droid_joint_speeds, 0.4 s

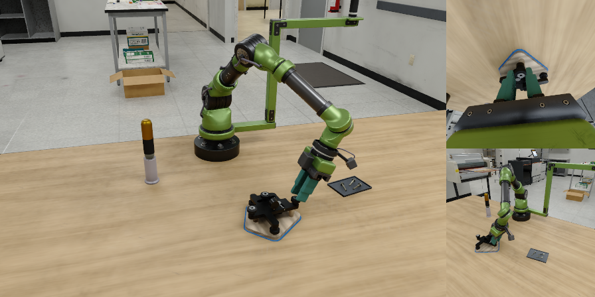R joints -9 44 25 83 -65 88 111, 448 129 837, -1 -40 -91, 100 0 -1, 24. Camera 1237 -277 1404, -87 21 -45, 24 97 0

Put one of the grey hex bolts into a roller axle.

[0.00, -0.03, -0.01, -0.02, 0.00, 0.04, -0.05, 0.74]
